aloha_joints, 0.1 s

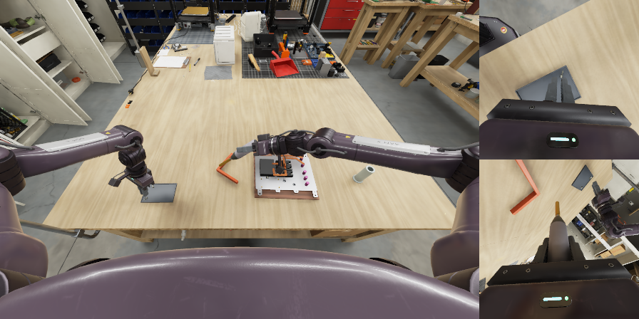R joints 79 52 -105 105 -11 10 108, 522 -13 230, 29 83 -49, -64 54 54, 36. L joints 80 54 -114 77 -76 -1 84, 412 422 60, -28 17 -95, 51 86 1, 8. Torso joints 783. Base. Head 0 55. Camera 129 1 722, 57 0 -82, 0 -100 0
[1.399, 0.937, -1.986, 1.347, -1.331, -0.023, 1.470, 0.07, 1.382, 0.912, -1.841, 1.841, -0.199, 0.171, 1.881, 0.33, 0.783, 0.000, 0.000, 0.000, -0.002, 0.959]

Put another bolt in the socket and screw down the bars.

[1.369, 0.909, -2.012, 1.283, -1.299, -0.009, 1.437, 0.08, 1.373, 0.909, -1.844, 1.834, -0.191, 0.173, 1.875, 0.00, 0.787, 0.000, 0.000, 0.000, -0.001, 0.959]
